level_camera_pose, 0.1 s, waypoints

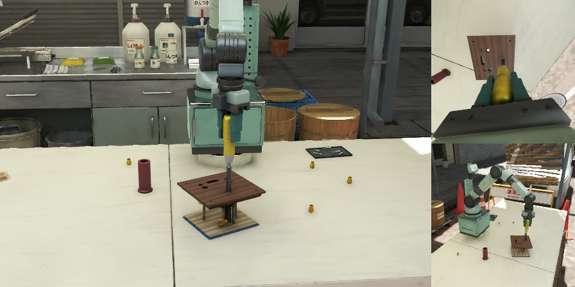R 38 441 1322, 0 100 -1, 65 0 -76, 35. Camera 707, 0 33 94, 100 -1 0
R510610581500600499565500424035

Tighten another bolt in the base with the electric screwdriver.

R510611581500600499564500423025
